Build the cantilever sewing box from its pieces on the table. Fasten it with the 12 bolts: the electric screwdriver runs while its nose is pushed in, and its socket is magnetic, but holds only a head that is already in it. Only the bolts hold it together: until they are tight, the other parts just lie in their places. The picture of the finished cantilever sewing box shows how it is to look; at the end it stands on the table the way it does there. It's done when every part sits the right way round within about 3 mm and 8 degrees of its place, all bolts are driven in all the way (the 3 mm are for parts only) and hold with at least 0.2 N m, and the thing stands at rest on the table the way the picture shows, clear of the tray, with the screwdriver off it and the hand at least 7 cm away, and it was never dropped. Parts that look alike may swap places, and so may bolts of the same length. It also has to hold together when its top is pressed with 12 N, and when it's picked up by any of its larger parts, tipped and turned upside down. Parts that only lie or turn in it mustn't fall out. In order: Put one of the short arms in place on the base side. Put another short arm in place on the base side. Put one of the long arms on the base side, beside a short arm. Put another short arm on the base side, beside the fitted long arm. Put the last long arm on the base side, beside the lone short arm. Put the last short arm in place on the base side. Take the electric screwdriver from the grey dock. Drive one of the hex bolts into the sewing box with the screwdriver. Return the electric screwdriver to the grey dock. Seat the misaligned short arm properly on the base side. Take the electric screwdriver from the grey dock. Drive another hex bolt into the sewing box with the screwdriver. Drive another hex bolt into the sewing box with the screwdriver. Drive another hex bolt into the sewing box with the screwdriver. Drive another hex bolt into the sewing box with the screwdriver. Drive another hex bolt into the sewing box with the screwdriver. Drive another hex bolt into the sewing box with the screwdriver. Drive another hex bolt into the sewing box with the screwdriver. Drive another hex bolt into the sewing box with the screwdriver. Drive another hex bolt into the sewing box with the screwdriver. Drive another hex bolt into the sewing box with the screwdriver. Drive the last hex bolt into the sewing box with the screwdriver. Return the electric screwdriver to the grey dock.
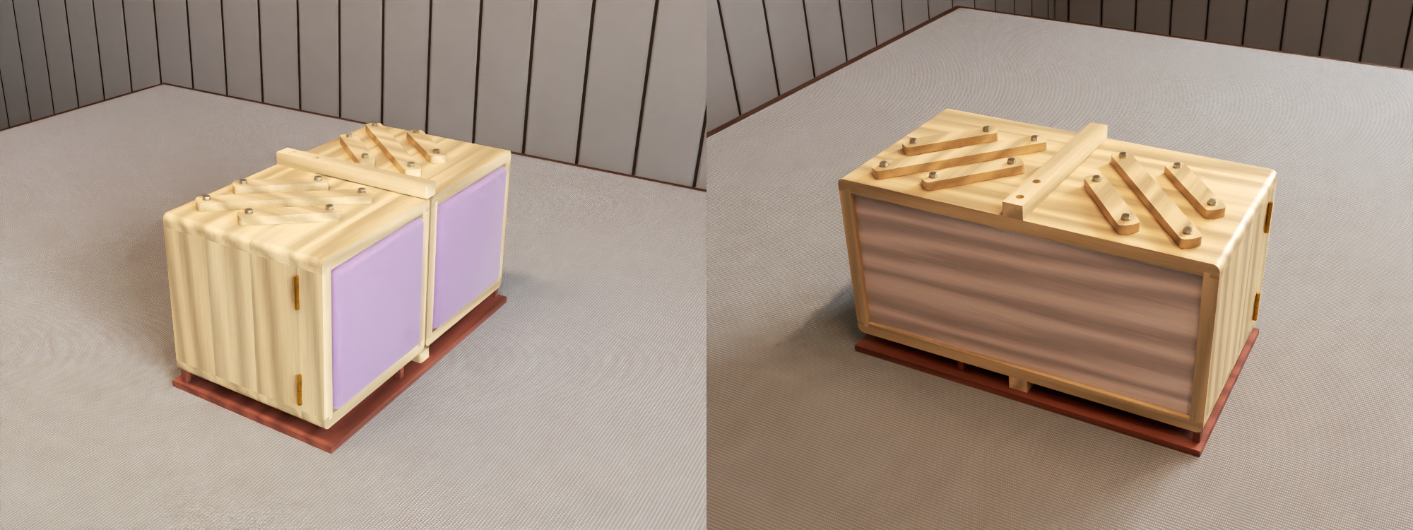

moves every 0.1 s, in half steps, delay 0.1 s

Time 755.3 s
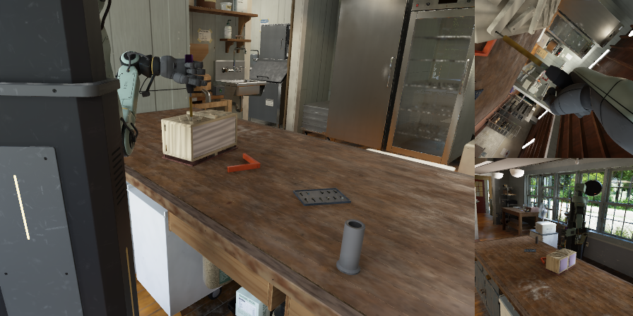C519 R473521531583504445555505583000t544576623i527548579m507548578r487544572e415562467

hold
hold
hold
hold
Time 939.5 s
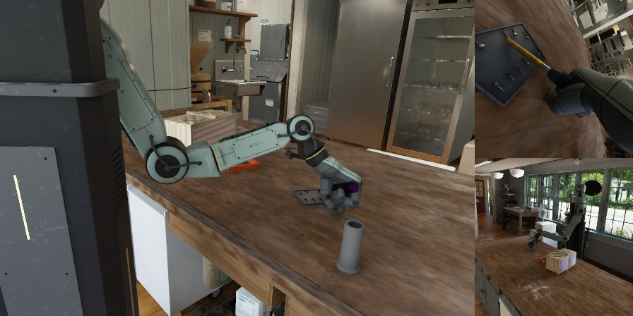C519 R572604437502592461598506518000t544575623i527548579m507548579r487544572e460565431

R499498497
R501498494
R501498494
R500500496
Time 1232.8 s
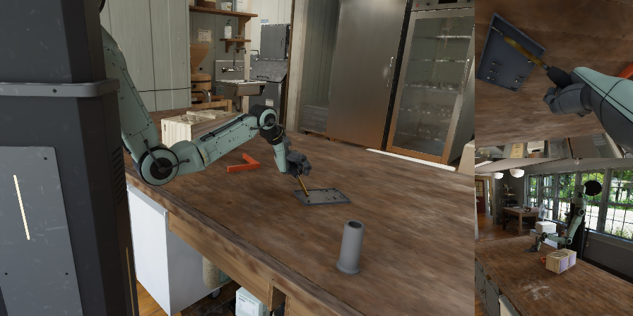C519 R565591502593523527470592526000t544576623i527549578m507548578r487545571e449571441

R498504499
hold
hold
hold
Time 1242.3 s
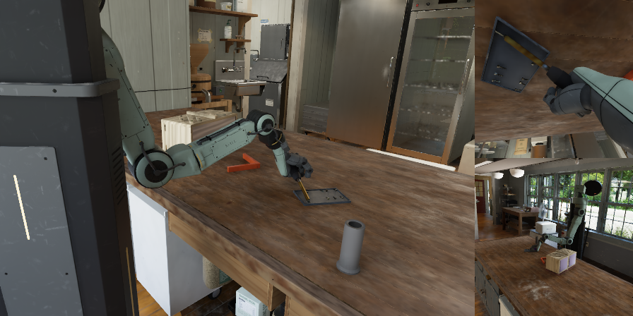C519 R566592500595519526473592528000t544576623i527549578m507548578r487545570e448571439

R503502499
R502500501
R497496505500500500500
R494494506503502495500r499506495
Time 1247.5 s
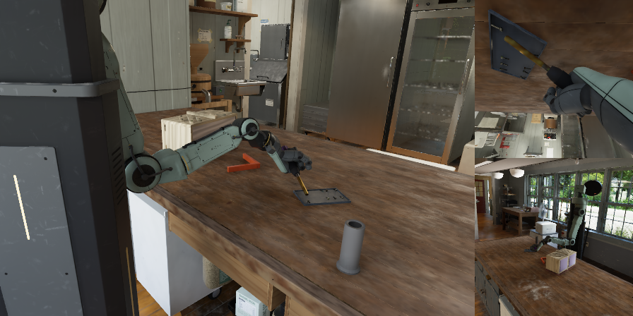C519 R566584501598494516500594535000t544576623i527549578m507548578r487545571e440574437

hold
hold
Rr500506495
hold
hold
hold
hold
hold
hold
hold
hold
hold
hold
Rr499507495
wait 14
Rr500507495
hold
hold
hold
hold
R500500500502498504500
R499504502503498507500
R497508501503496514500r499506495
R496510502504492519500
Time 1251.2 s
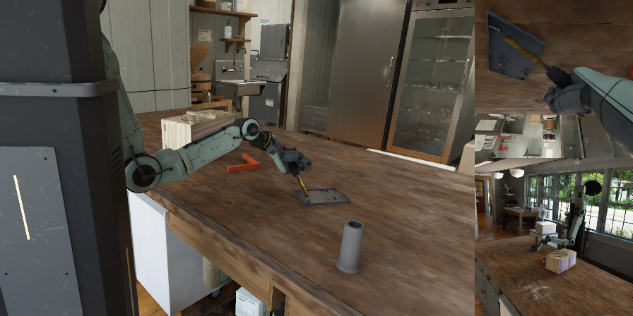C519 R565585501598497517497593537000t544576623i527549578m507548578r487545571e440574437

R498510503504490524500
R498512503503488525500
R497512505499488528500
R496514502494488529500
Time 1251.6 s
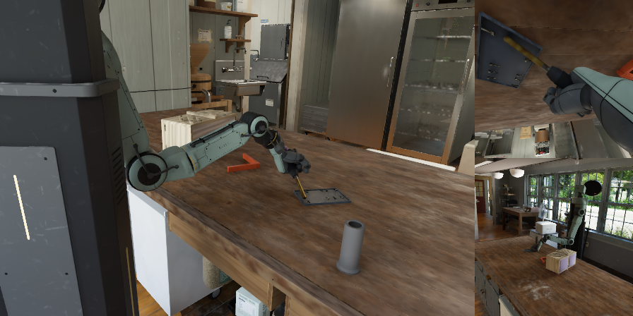C519 R564588502596513525478590538000t544576623i527549578m507548578r486545571e444573438

R498514503492488528500
R500514504490488527500
R500512504486486527500
R498512503482486524500i502506492
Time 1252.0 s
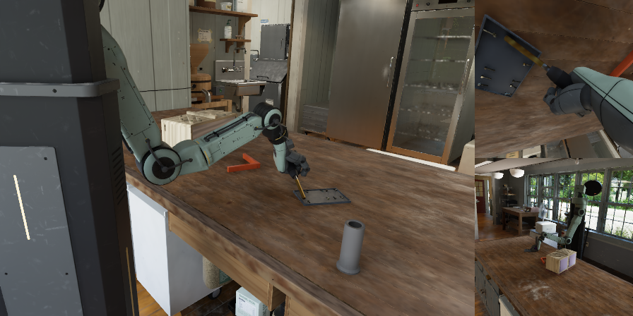C519 R564593503588534532457586528000t544576623i527549578m507548578r487545571e452570441

R500512500485490517500
R500514496491494511500
R500512496
R499508497i501507492
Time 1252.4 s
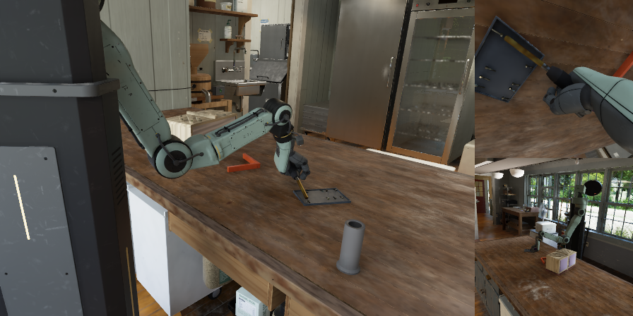C519 R563596503582546534447583517000t544576623i528549578m507548578r487545571e459566444

R498504499i500507492
Rm500507493
hold
Rr500506495
hold
hold
hold
Rm500508494
hold
hold
hold
hold
Rr499506495
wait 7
R500500500
hold
R500500500
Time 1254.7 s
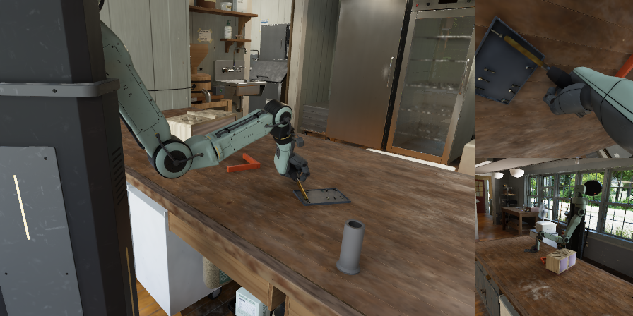C519 R563597503582546534446583517000t544576623i527549578m507548578r487545571e459566444

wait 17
Rm500508495
hold
hold
hold
Rm500508494
Rr500506496
hold
hold
Rr500506495
hold
hold
hold
hold
hold
hold
Rm499507493
Rr499505495
hold
R497498501
R490496501500494500500m500508494
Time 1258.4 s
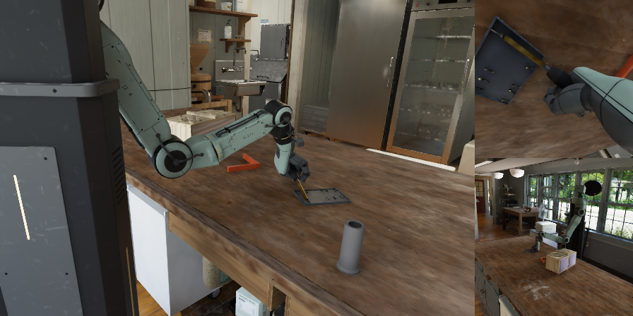C519 R563598503582546534446583517000t544576623i527549578m506548577r487545571e459566444

R484494499502488501500
R479496499502486501500
R479498499500486500500
R488498497
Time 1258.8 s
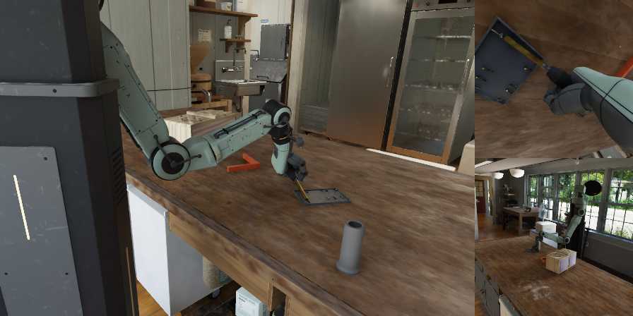C519 R560597503579546540445583514000t544576623i527549578m507548578r487545571e457567442

R498498496499498502500
R501498498
R501500498
R499500497m501508494
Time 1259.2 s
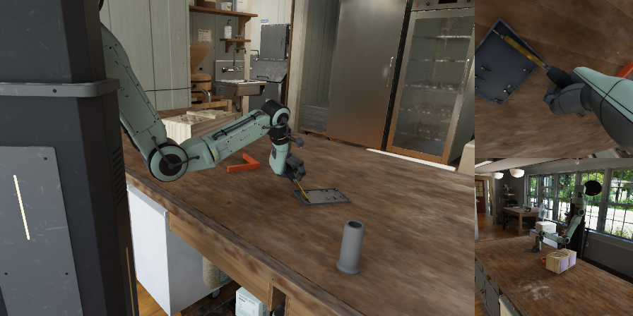C519 R559597503578546543445583512000t544576623i527549578m507548578r487545571e457568442

R499500497
R501502498
R502502497
R502502497
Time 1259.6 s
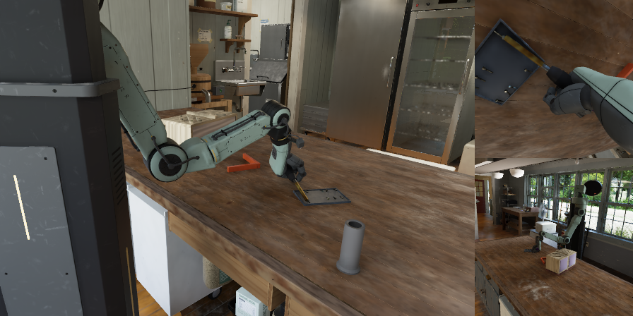C519 R559597502578546543445583512000t544576623i527549578m507548578r487545571e457568442

R501502498
R497500501499498502500m500508494
R494498506
R493498507499496509500
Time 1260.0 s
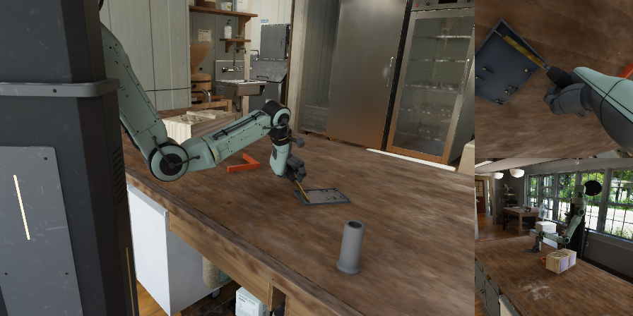C519 R559598502578547543445583511000t544576623i527549578m507548578r487545571e457568442

R494500506498494515500
R497502501495494516500m499508494
R498502496495494516500
R499502494
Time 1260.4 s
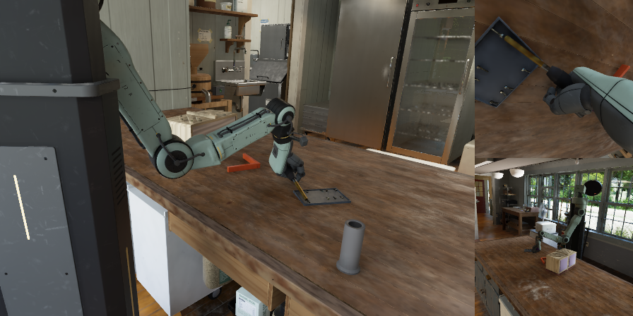C519 R558598503572553544438578507000t544576623i527549578m507548578r487545571e461566443

hold
R500502496
hold
R501502498
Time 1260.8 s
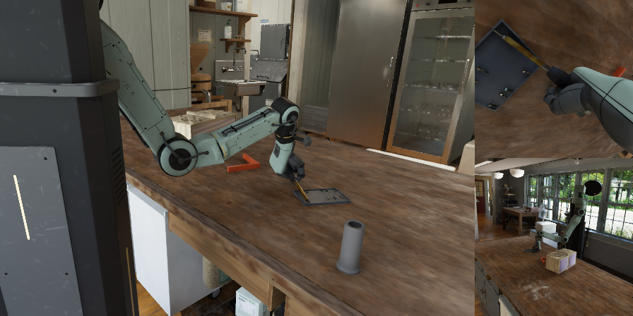C519 R558599503569556545435576506000t544576623i527549578m507548578r487545571e463565444

R501502498
R499498502499498502500
R496496507500498504500m500508494
R494496506499496509500
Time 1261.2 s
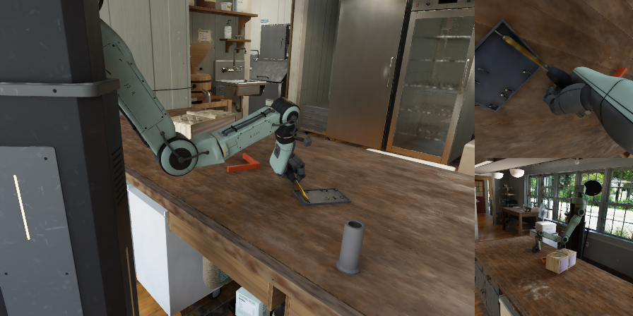C519 R558599503569557544434575505000t544576623i527549578m507548578r487545571e463564444

R494498501498494515500
R497500498497492517500
R497500498498494515500
R499500497m501508493
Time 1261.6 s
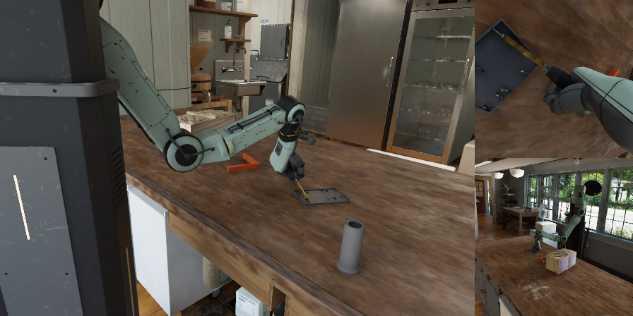C519 R556600503562564547428569501000t544576623i527549578m507548578r487545571e467562445

R500500496498498503500
R500502496r500505495
R499502497
R499502497
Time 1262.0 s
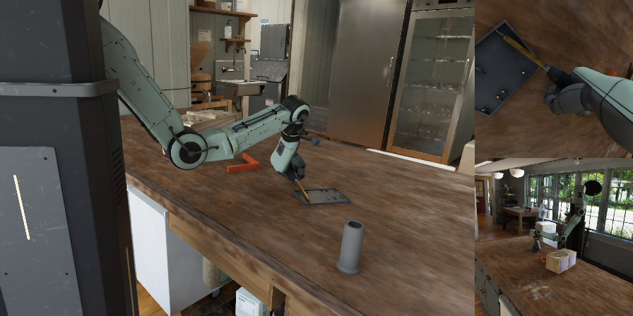C519 R556600503559566547425567499000t544576623i527549578m507548577r487545571e469561445

R499502497m500508494
R497500501
R494498506501498503500
R493496507501496510500
